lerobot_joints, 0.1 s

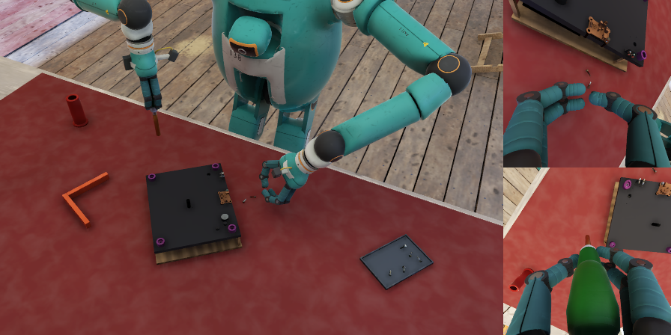R joints 87 57 -60 110 92 -97 23, 429 -144 237, 2 0 -100, 65 76 1, 17, tips 0 -17 145, 12 21 146, -12 14 146. L joints 60 75 -77 109 -77 31 -92, 425 180 54, 16 -61 -78, -58 -69 43, 4, tips 0 11 129, 12 -10 131, -12 -10 131. Torso joints 475. Base. Camera 1147 494 918, -64 -31 -70, -44 90 1
{"right_j1.pos": 86.8, "right_j2.pos": 56.7, "right_j3.pos": -60.4, "right_j4.pos": 110.2, "right_j5.pos": 92.3, "right_j6.pos": -97.2, "right_j7.pos": 22.7, "right_grip.pos": 14, "right_thumb_x.pos": 0.0, "right_thumb_y.pos": -17.2, "right_thumb_z.pos": 145.0, "right_index_x.pos": 11.5, "right_index_y.pos": 20.7, "right_index_z.pos": 145.9, "right_middle_x.pos": -11.5, "right_middle_y.pos": 13.9, "right_middle_z.pos": 146.3, "left_j1.pos": 60.0, "left_j2.pos": 74.7, "left_j3.pos": -76.8, "left_j4.pos": 109.3, "left_j5.pos": -76.5, "left_j6.pos": 30.5, "left_j7.pos": -92.4, "left_grip.pos": 3, "left_thumb_x.pos": 0.0, "left_thumb_y.pos": 11.1, "left_thumb_z.pos": 129.3, "left_index_x.pos": 11.5, "left_index_y.pos": -10.2, "left_index_z.pos": 130.9, "left_middle_x.pos": -11.5, "left_middle_y.pos": -10.3, "left_middle_z.pos": 130.8, "t1.pos": 475.3, "forward.pos": 0.0, "left.pos": 0.0, "turn_left.pos": 0.0}

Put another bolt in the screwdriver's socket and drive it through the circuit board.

{"right_j1.pos": 84.0, "right_j2.pos": 64.5, "right_j3.pos": -59.3, "right_j4.pos": 111.4, "right_j5.pos": 93.7, "right_j6.pos": -95.9, "right_j7.pos": 16.0, "right_grip.pos": 2, "right_thumb_x.pos": 0.0, "right_thumb_y.pos": 3.8, "right_thumb_z.pos": 135.0, "right_index_x.pos": 11.5, "right_index_y.pos": -2.2, "right_index_z.pos": 136.0, "right_middle_x.pos": -11.5, "right_middle_y.pos": 1.8, "right_middle_z.pos": 141.5, "left_j1.pos": 67.4, "left_j2.pos": 71.3, "left_j3.pos": -81.5, "left_j4.pos": 110.4, "left_j5.pos": -90.7, "left_j6.pos": 38.8, "left_j7.pos": -91.4, "left_grip.pos": 4, "left_thumb_x.pos": 0.0, "left_thumb_y.pos": 11.4, "left_thumb_z.pos": 129.3, "left_index_x.pos": 11.5, "left_index_y.pos": -10.7, "left_index_z.pos": 130.3, "left_middle_x.pos": -11.5, "left_middle_y.pos": -10.6, "left_middle_z.pos": 130.7, "t1.pos": 475.0, "forward.pos": 0.0, "left.pos": 0.1, "turn_left.pos": 0.0}
